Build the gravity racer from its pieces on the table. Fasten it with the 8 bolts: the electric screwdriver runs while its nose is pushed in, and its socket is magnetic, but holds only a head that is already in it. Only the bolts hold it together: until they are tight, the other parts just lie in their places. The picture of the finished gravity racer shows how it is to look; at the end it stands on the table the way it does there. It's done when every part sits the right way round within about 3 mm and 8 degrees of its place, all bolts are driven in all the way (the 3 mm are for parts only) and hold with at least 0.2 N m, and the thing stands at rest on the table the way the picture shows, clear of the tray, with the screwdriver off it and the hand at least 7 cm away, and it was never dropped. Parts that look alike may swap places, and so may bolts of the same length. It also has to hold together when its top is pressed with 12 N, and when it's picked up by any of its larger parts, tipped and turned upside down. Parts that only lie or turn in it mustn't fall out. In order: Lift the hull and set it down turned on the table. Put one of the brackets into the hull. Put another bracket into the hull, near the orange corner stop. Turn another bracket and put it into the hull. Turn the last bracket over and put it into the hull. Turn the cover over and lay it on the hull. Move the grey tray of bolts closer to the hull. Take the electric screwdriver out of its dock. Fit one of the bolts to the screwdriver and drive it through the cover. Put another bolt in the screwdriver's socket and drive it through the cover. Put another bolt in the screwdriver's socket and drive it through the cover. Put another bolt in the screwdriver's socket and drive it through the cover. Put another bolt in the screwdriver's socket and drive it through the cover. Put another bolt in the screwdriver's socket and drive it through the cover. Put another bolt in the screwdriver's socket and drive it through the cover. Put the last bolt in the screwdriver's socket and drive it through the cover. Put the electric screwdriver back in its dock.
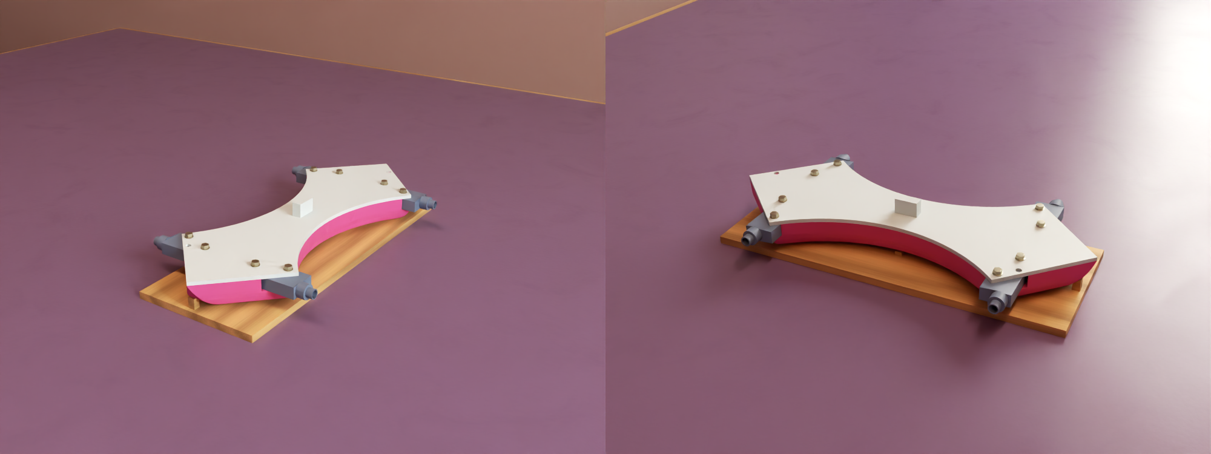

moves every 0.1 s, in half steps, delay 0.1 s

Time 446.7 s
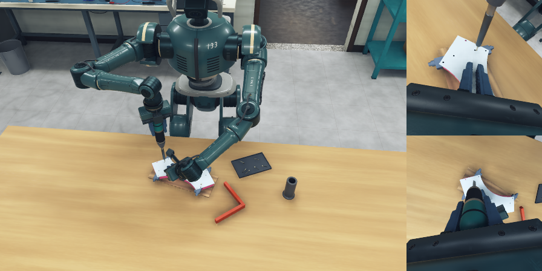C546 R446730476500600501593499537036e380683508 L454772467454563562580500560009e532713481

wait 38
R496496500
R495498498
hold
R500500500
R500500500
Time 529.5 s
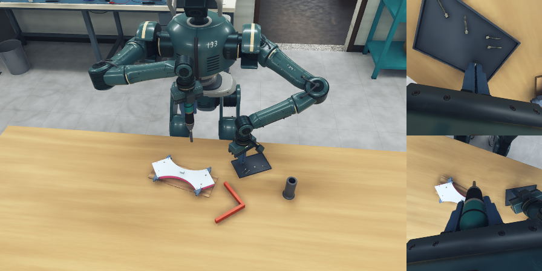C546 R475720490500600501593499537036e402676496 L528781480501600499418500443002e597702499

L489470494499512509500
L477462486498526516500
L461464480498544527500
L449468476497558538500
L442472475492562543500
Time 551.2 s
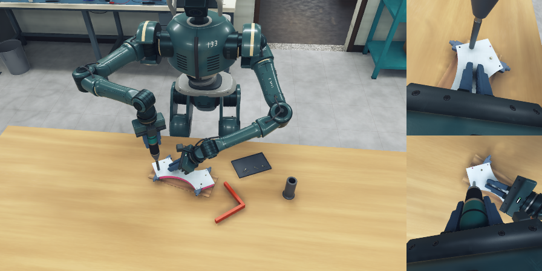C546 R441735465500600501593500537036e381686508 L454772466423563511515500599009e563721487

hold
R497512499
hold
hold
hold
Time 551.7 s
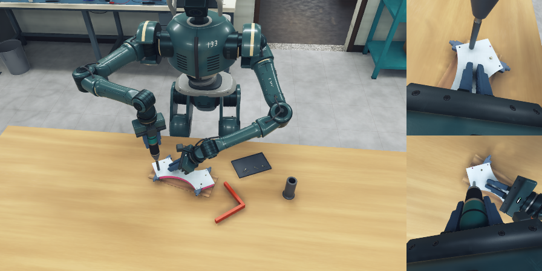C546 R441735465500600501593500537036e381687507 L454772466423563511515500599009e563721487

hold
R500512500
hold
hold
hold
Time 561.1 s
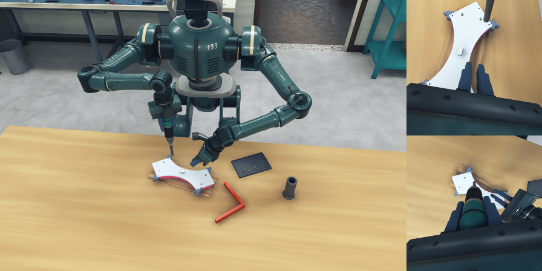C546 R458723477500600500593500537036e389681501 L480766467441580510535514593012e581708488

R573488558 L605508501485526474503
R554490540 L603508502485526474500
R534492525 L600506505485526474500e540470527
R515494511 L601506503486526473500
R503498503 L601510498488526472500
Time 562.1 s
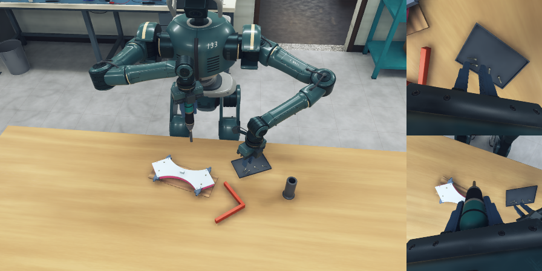C546 R475720491500600501593500537036e402676496 L536770467490599503580507559020e603696503

L541506500497512488500
L520504500
hold
L500500500499500498503
hold
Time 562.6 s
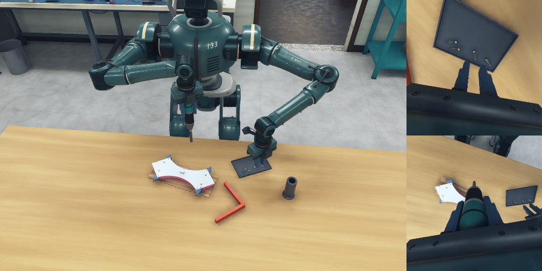C546 R475720491500600501593500537036e402676496 L546772467499600501586500551020e606695507

L498500501500500500494
hold
hold
hold
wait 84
L499506503
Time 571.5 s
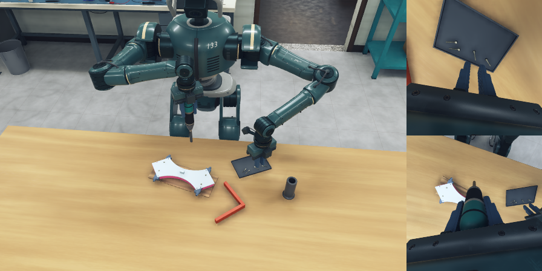C546 R475720491500600501593500537036e402676496 L546772467499600501586500551017e606695507

L498516505
L497524508e495502493
L497530508
L496528506
L499524503
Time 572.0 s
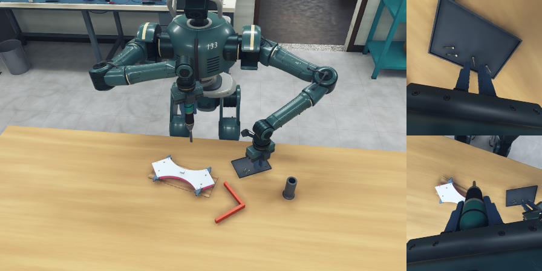C546 R475720491500600501593500537036e402676496 L546778469499600501586500551017e605696506

L500518500
L499512498
L500506500
L500502500
L500502500502500499495
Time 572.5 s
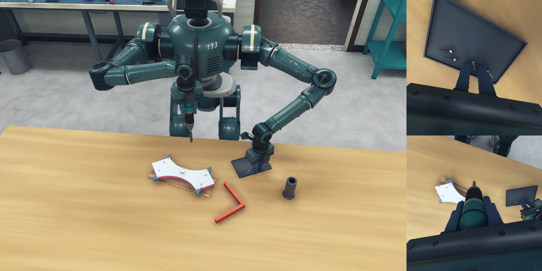C546 R475720491500600501593500537036e402676496 L545781469499600501586500551017e604697505

hold
hold
hold
L501502502500500500496
hold
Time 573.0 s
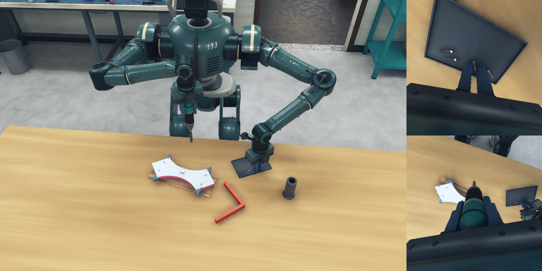C546 R475720491500600501593500537036e402676496 L545781469499600502586500550007e604698505

hold
L503502503500500500495
hold
hold
L500502500
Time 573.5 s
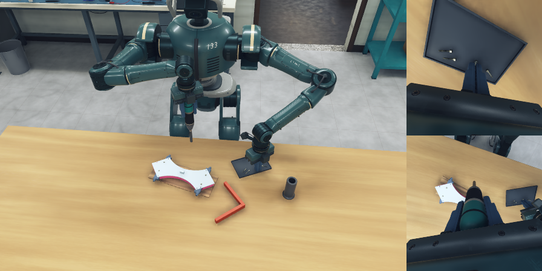C546 R475720491500600501593500537036e402676496 L546781469499600501586500550001e604697505

hold
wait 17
L499496498
L497488499501498502500
L485472495501494508500
L468460492503490518500
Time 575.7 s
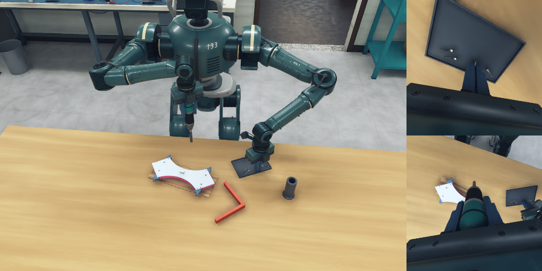C546 R475720491500600501593500537036e402676496 L545779469498600502586500551002e604697505

L443456487509482531500
L419458484512472545500
L403464487516468554500
L400470495520468557500
L400476505523468555500
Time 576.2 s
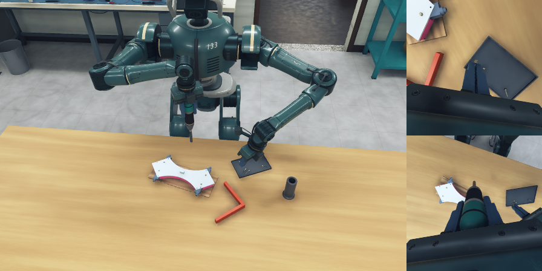C546 R475720491500600501593500537036e402676496 L526769466461592508567522570002e604697505

L401482514527470554500e493528499
L404484525530474555500
L406486535532476556500
L411494546533478553500
L412500555535480552500
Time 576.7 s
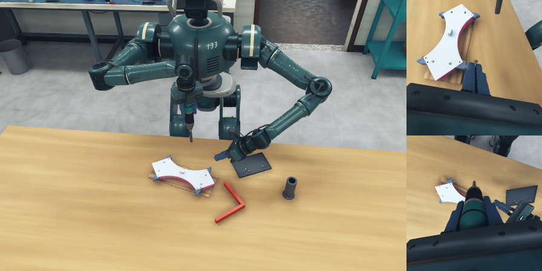C546 R475720491500600501593500537036e402676496 L499764473419558514533524591002e602707505

L419504560536486550500
L427510564536490548500
L439508556530492539500
L452504546523494529500
L469498529513496516500
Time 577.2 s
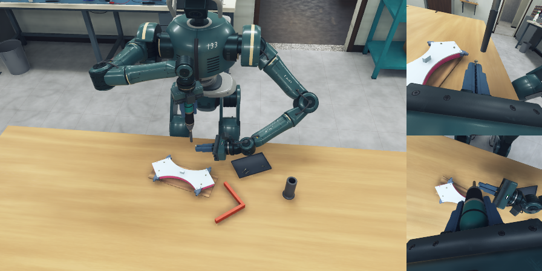C546 R475720491500600501593500537036e402676496 L480766488402515515516504599002e595730513

L481496512506498508500
L491496504
L498498501
hold
hold
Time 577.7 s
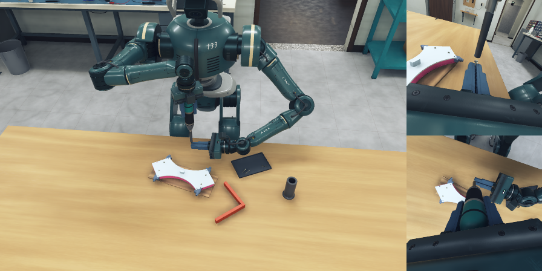C546 R475720491500600501593500537036e402676496 L476765491401508515515500599002e592735516

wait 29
R500500500
R501506502
R501510502
R502510499
R500508500
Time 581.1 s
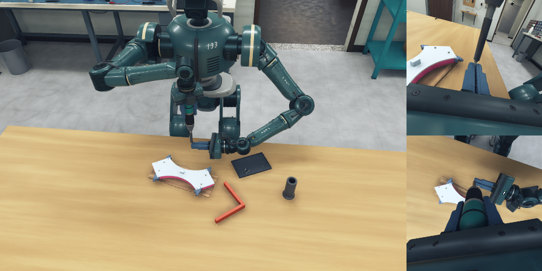C546 R475722491500600500593500537036e402677495 L476765491401509515515500599002e592735516

R500510500
R498512501
R498512501
R498510501500500500500
R500508500
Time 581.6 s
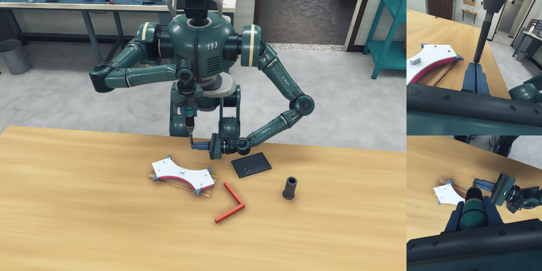C546 R475724491500600501593500537036e402678495 L476766491402510515515500599001e592735516

hold
hold
hold
hold
R498502501
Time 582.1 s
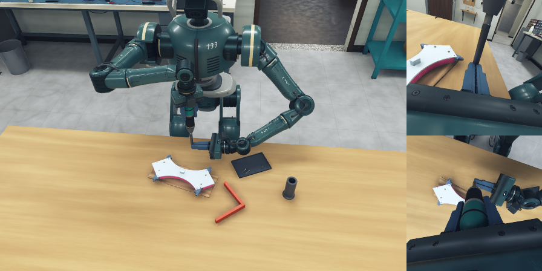C546 R475724491500600501593500537036e402678495 L476766491402509515515500599002e592735515

R498498501
R500492500
R500490500
R500492500
hold
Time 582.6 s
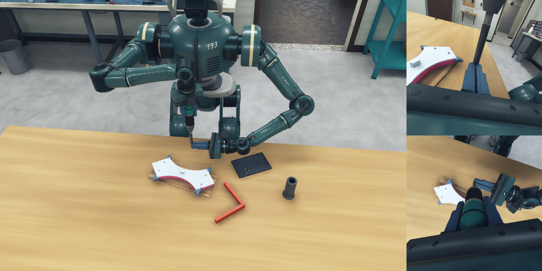C546 R475723491500600501593500537036e402678495 L476765491401508515515500599002e592735516

hold
hold
hold
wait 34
L501504502501500497514
L501504502501500497506
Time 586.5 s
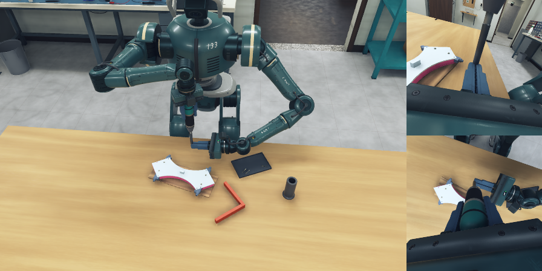C546 R475723491500600501593500537036e402678495 L476765491401508515515500599002e592735516

L500500500500500500503
hold
hold
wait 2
L506498499
R502498499 L513498499
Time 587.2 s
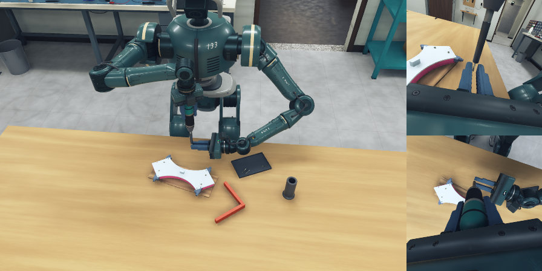C546 R475723491500600501593500537036e402678495 L476765491401509515515500599010e592735516

R502498490 L516498497
R501496478 L516498496500500500503
R503498455 L514498487499498494503
R509500433 L511498476500496489495
R511502417 L514494451500492480500e510454463
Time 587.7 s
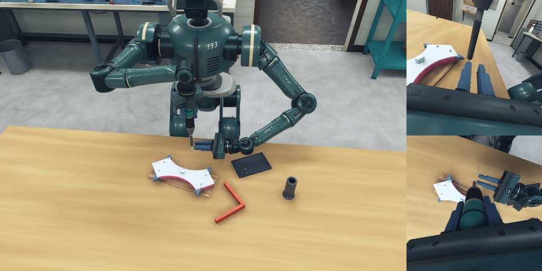C546 R476723485500600501593500537036e403678495 L480765490402511514514500599013e595733516

R511500408 L523492425500488470500
R509500405 L527494410500486463500
R509502405 L529498405501484461503
R509502409 L532504406500484459500
R510502411499500498500 L533510410498482460503
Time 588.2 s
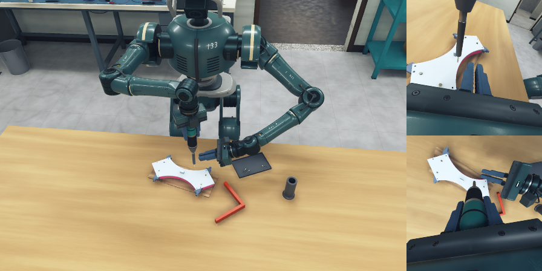C546 R478724461500600501593499537036e412679492 L486764470407538504503497600007e596716503

R510504422 L532518421499484466500
R506510439 L526524434499486472500
R506514463 L515528459500492480500
R504516483 L505528481501496491500
R502514495 L502526495
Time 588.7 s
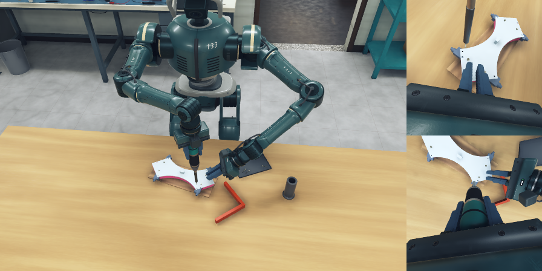C546 R480727442501600501593499537036e424680490 L493769450422563492490499599009e591702493

R501508497 L500520500
R500502500 L500512500
L500508500
L501508502
hold
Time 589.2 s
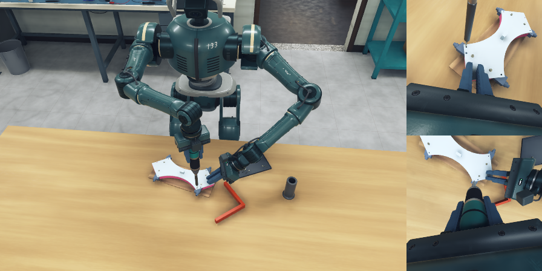C546 R481729441501600501593499537036e425681490 L493772449423563491489500599009e590705493

hold
L502508504501500497500
hold
hold
hold
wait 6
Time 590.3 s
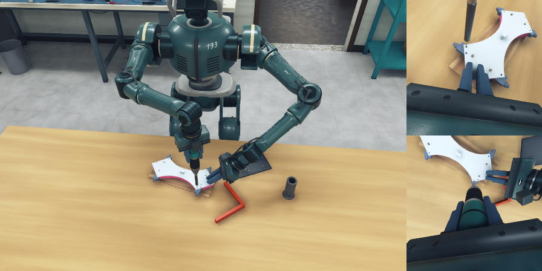C546 R481729441501600501593499537036e425681490 L493772449423563491489500599009e590704493

hold
hold
hold
hold
hold
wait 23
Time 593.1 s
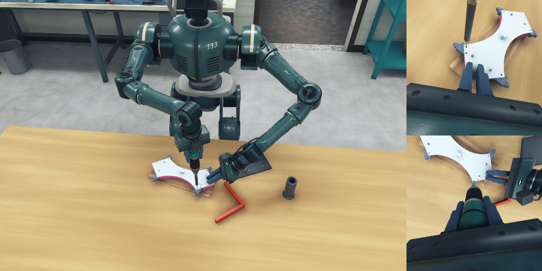C546 R481729441501600501593499537036e425681490 L493772449423563491489500599009e590704493

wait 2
R500500500
R500504500
R498506501
R498504501
hold
R500500500
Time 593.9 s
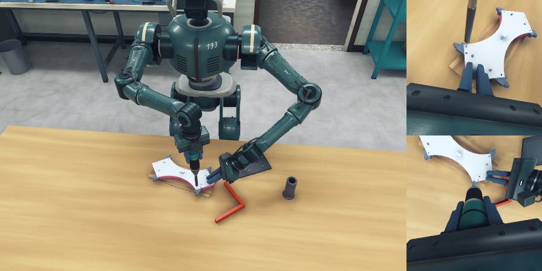C546 R480731441501600501593499537036e424682490 L493772449423563491489500599009e590704493

R502502499
hold
R500502500
R500504500
R501506502
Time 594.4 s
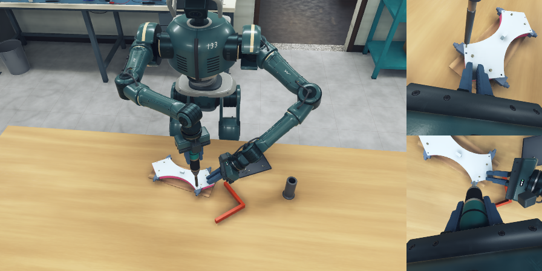C546 R481732441501600501593499537036e424683490 L493772449423563491489500599009e589704493

R501506502
R500504500
hold
hold
hold
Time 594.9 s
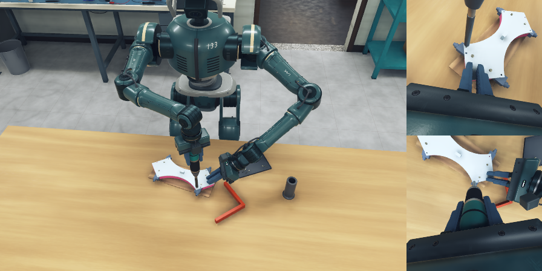C546 R480733442501600501593499537036e424683490 L493772449423563491489500599009e590704493

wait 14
R500502500
R500508500
R500510500
R500514500
hold
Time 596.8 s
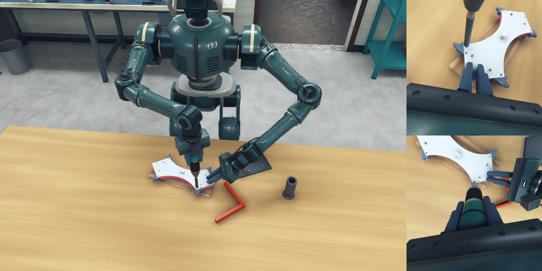C546 R481734442501600501593499537036e424684490 L493772449423563491489500599009e589704493

R500510500
R500510500
hold
R500512500
hold
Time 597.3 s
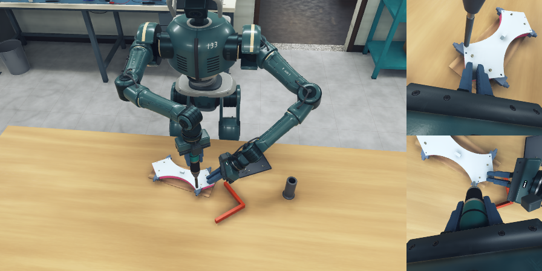C546 R481735442501600501593499537036e424684490 L493772449423563491489500599009e589704493

hold
R500512500
hold
hold
R500512500
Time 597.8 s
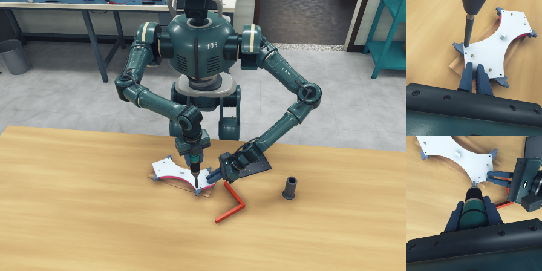C546 R481735442501600501593499537036e424684490 L493772449423563491489500599009e589704493

hold
R500512500
hold
R500512500
hold
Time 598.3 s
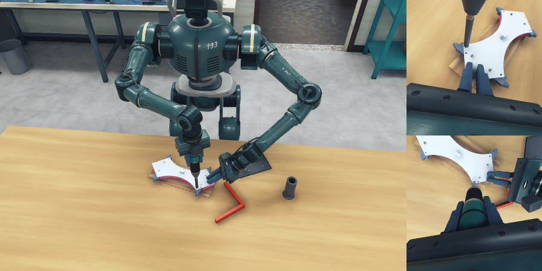C546 R481735442501600501593499537036e424684490 L493772449423563491489500599009e589704493

R500512500
hold
R500512500
hold
R500512500
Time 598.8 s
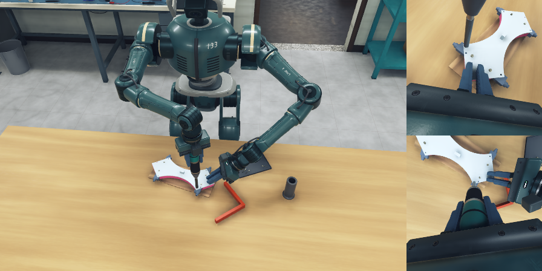C546 R481735442501600501593499537036e424684490 L493772449423563491489500599009e589704493

hold
R500514500
R500512500
hold
R500512500
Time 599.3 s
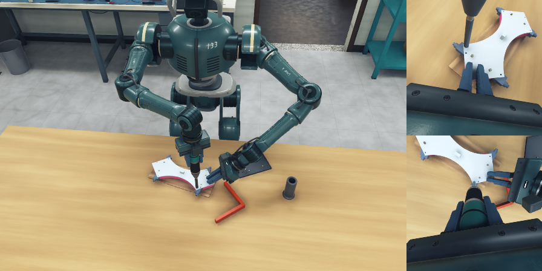C546 R481736442501600500593499537036e424685490 L493772449423563491489500599009e589704493

hold
R500512500
hold
R500512500
hold
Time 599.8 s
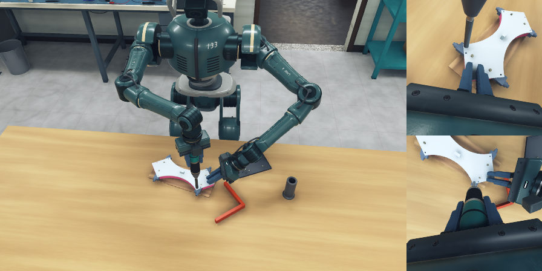C546 R481736442501600501593499537036e424685490 L493772449423563491489500599009e589704493

R500512500
hold
R500512500
hold
R500514500
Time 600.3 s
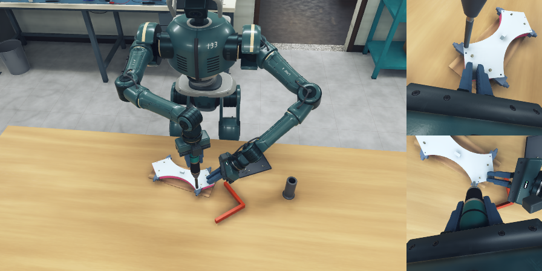C546 R481736442501600501593499537036e424685490 L493772449423563491489500599009e589704493

R500512500
hold
R500512500
hold
R500512500
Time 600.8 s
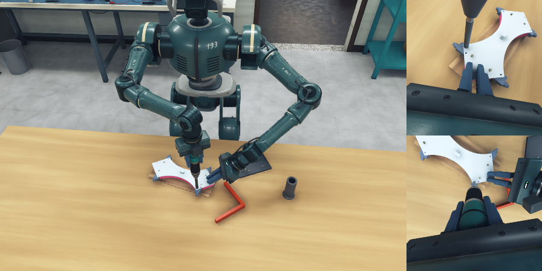C546 R481736442501600501593499537036e424685490 L493772449423563491489500599009e589704493

hold
R500512500
hold
R500512500
hold
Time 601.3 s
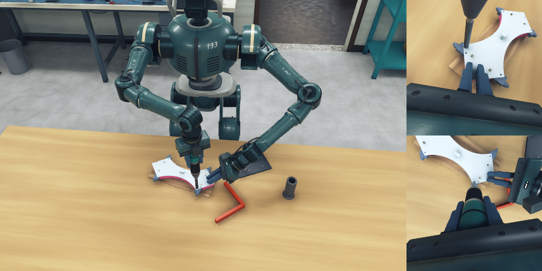C546 R481736442501600501593499537036e424685490 L493772449423563491489500599009e589704493

R500512500
hold
R500512500
hold
hold
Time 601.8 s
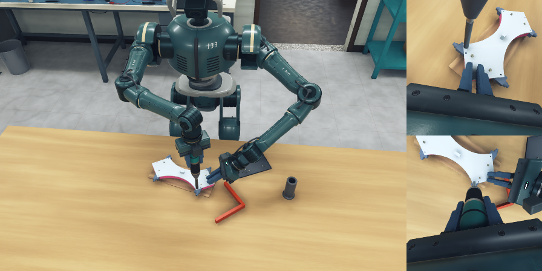C546 R481736442501600500592499538036e424685490 L493772449423563491489500599009e589704493

hold
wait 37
R500506500
R500500500
R500492500
R500488500
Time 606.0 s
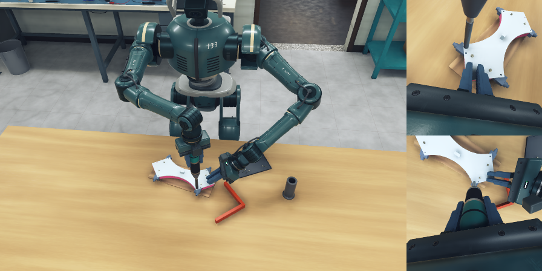C546 R481736442501600501593499537036e424685490 L493772449423563491489500599009e589704493

R500480500
R500474500 L501506502
R500480500 L503498501
R500486500 L507486501499502498500
R498482501 L514468503493508494500
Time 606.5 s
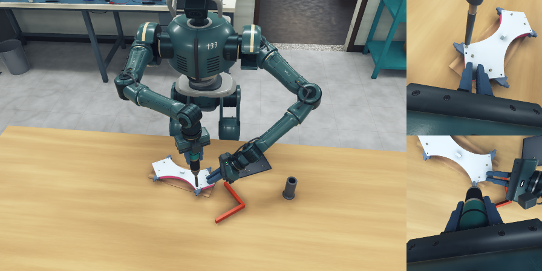C546 R481732442501600501593499537036e424683490 L493772449423564492489500599009e590704492

R497476508 L530458505485516489500
R497470523 L554458503471530482500e531456517
R496470543e467480505 L574466505459544476500
R492476569 L581474511455552471500
R489482587 L582480513454558468500
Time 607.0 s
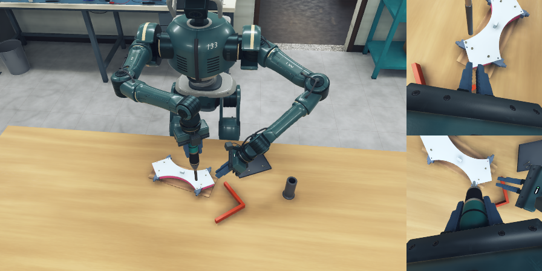C546 R480726447501600501593499537036e420679490 L505763450430571493512520597009e597694496

R491484595 L577486513455562467500
R491484597 L568490512460566467500
R490484600 L558496514464568467500
R489486598 L550500516467570468500
R489486592 L540506518470572469500
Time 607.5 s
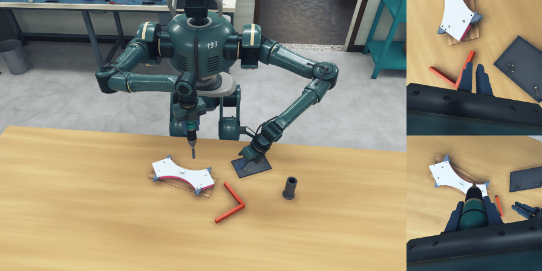C546 R477722472501600500593499537036e407677494 L524759453451587497570541558009e604689503

R490488578 L532510519471574469500e496486495
R494492557 L522518521477574471500
R498494536 L511524521481574471500
L503530523485576469500
L494532522490576472500e467494464
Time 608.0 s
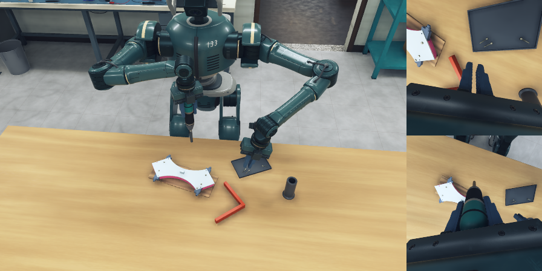C546 R475720491501600501593499537036e402675496 L532762458476597499596524487009e602686502

R500498500 L488536523493574473500
L485534521496564476500
L486528519499546483500
L492518512500528489500
L498506505498512496500
